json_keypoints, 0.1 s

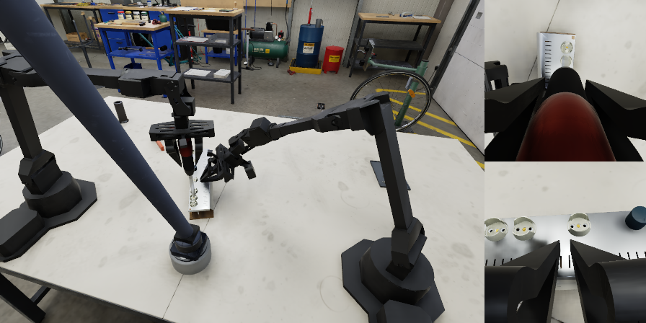R 231 54 52, -27 65 -71, 92 38 0, 8. L 149 54 183, -1 -1 -100, -38 92 -1, 34. Camera -310 -211 571, 77 20 -60, 26 -97 1
{"right": {"points": [263.1, -23.9, 137.3, 217.9, 48.9, 52.1, 244.1, 59.8, 52.2]}, "left": {"points": [150.3, 56.0, 302.8, 138.9, 79.6, 182.6, 159.8, 29.4, 183.0]}}

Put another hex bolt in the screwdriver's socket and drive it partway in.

{"right": {"points": [263.1, -24.0, 137.4, 217.7, 48.6, 52.1, 244.3, 59.7, 52.3]}, "left": {"points": [150.5, 56.8, 299.4, 141.0, 76.1, 179.3, 157.8, 35.9, 179.4]}}
